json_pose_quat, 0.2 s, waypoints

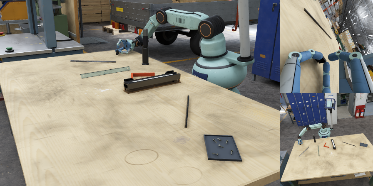R 331 -577 38, 96 25 -16, 30 -82 49, 20, tips 0 -19 132, 12 7 130, -17 10 133. Base. Camera 1171 1425 489, -43 -84 -34, -89 46 -1
{"arm": {"position": [0.331, -0.577, 0.038], "rotation": [0.087, 0.704, 0.289, 0.643], "gripper": 0.020, "thumb": [0.000, -0.019, 0.132], "index": [0.012, 0.007, 0.130], "middle": [-0.017, 0.010, 0.133]}, "base": [0.000, 0.000, 0.000]}

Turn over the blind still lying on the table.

{"arm": {"position": [0.323, -0.579, 0.037], "gripper": 0.005, "thumb": [0.000, -0.017, 0.131], "index": [0.013, 0.007, 0.131], "middle": [-0.014, 0.006, 0.130]}}
